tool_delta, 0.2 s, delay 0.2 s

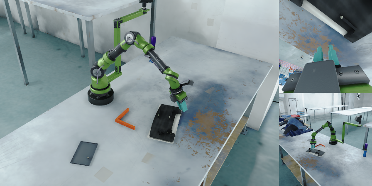R 270 888 1159, 38 93 1, -45 17 88, 20. Camera 1005, 2 56 83, 100 -3 0

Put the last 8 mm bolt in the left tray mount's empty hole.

R523408501527477548500
